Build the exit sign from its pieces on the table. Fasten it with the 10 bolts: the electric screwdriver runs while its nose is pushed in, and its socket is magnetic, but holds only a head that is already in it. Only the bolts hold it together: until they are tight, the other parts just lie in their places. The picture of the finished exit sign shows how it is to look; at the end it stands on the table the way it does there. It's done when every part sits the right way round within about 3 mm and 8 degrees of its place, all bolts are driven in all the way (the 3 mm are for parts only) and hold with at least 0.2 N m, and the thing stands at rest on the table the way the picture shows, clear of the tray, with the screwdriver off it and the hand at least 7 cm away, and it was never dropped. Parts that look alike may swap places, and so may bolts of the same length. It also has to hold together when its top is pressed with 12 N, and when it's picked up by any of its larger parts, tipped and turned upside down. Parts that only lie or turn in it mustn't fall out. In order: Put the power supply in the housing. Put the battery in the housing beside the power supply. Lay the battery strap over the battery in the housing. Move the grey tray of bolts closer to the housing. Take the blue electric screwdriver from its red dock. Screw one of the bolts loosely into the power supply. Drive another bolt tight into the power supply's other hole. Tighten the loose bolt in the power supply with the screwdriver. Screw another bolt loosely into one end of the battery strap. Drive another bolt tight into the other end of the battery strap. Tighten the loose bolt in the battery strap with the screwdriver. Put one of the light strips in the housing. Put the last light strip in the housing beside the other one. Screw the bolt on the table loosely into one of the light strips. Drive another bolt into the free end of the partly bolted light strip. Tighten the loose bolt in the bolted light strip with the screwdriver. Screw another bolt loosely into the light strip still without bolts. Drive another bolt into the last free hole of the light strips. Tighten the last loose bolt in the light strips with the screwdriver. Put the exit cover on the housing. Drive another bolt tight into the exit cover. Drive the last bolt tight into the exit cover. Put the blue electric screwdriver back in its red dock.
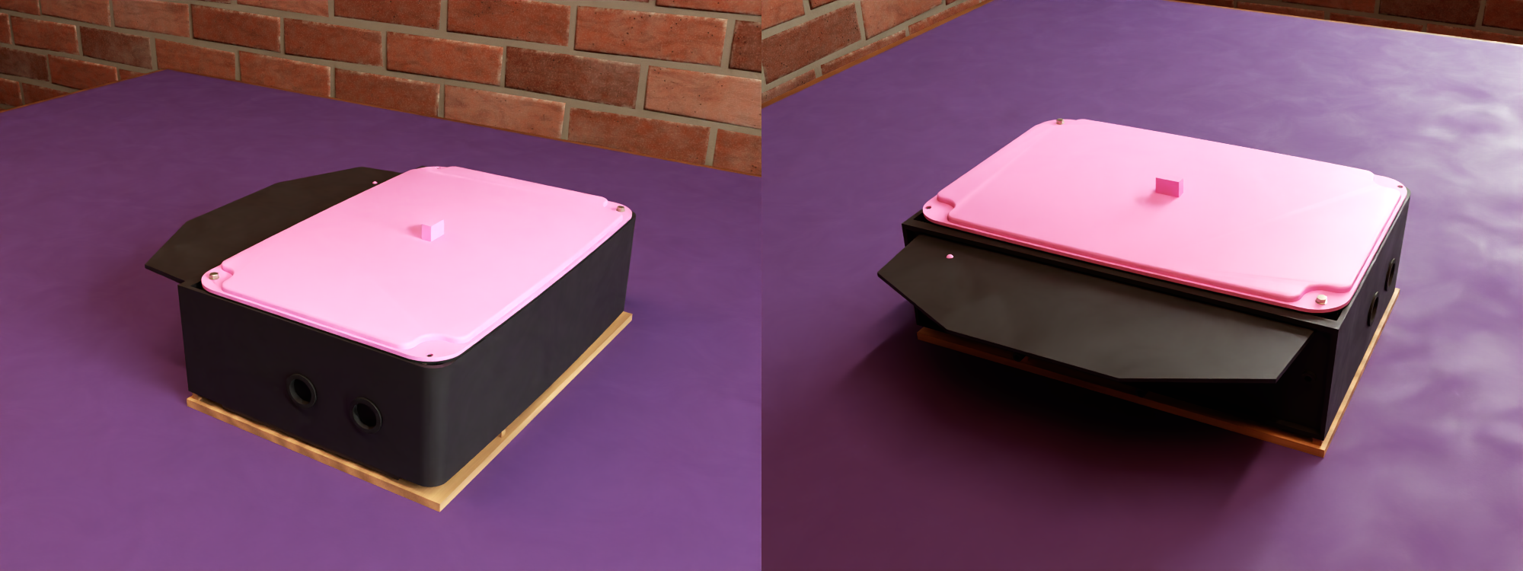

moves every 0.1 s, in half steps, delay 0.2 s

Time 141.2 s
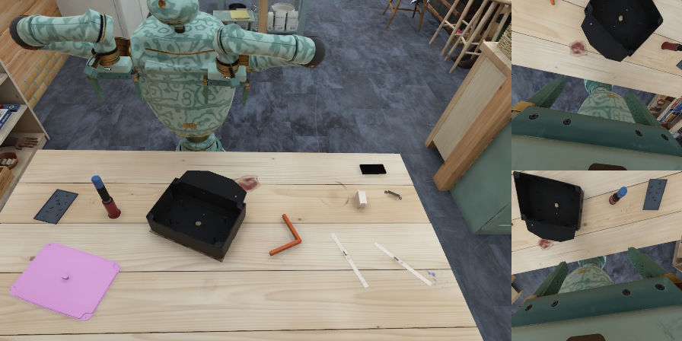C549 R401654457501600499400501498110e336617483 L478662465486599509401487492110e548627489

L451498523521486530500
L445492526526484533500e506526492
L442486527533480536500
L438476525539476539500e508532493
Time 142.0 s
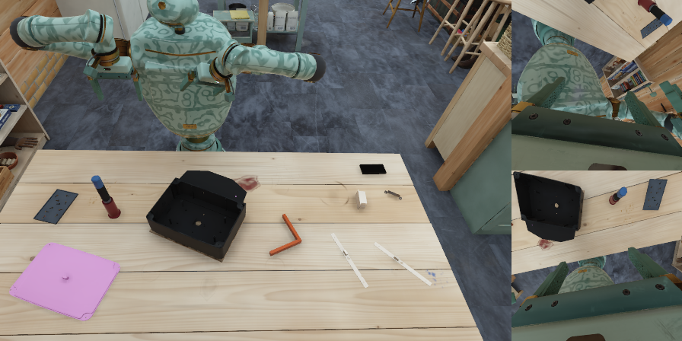C549 R401653457501600499400501498110e336617483 L455654475436568537425457449110e551640485

L456412494580462542500
L469404478591462542500
L482400455599464540500
L499404435606466539500
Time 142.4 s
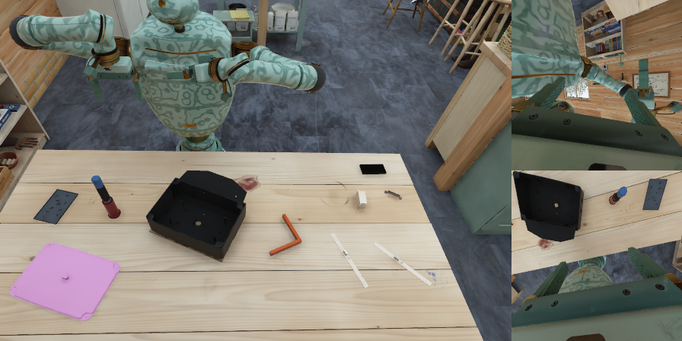C549 R401654457501600499400501498110e336617483 L444635475411520541455482412110e552649484

L514414413617468540500
L530432390624474539500
L545458373628478539500
L555486362633482539500
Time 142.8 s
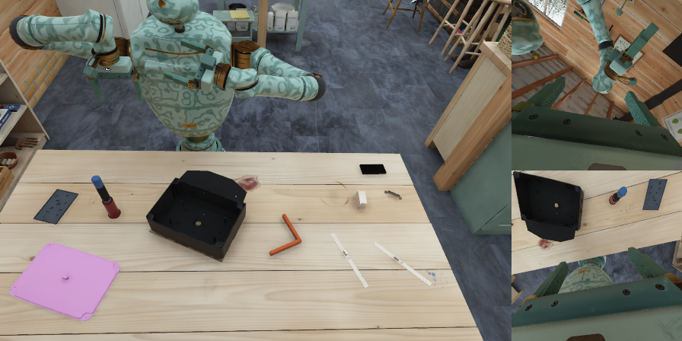C549 R401653457501600499400501498110e336617483 L446616456406470514472551419110e555658485

L563520359636484540500
L567556364638488541500
L568588375637490543500
L565614396635492542500
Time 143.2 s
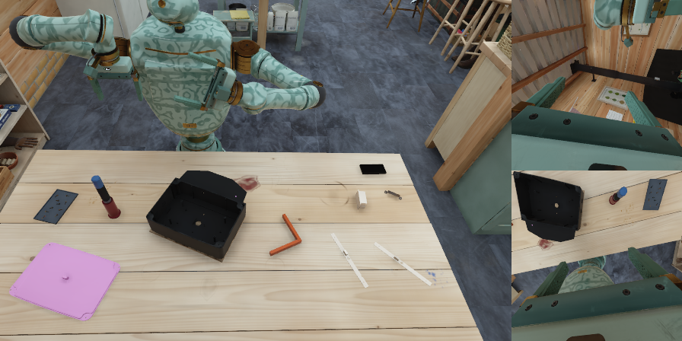C549 R401653457501600499400501498110e336617483 L461621421420459456452588505110e557668489

L559638420635494542500
L550652449634492541500
L539658479630490535500e506528519
L528654507625490528500e505520513
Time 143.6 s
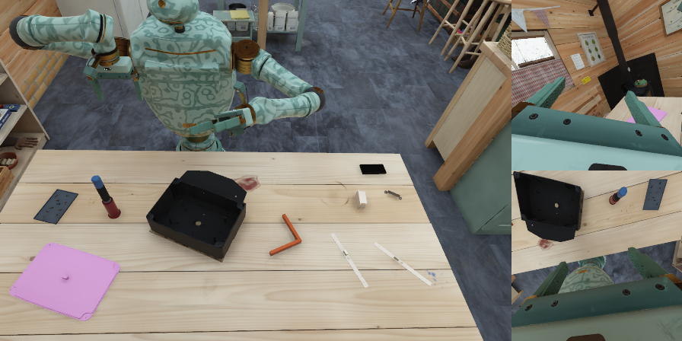C549 R401653457501600499400501498110e336617483 L472648405429493430433537564110e559676493

L518640531616490519500e505506507
L511620550603490508500
L511598559590490498500e500486496
L514578563580490488500
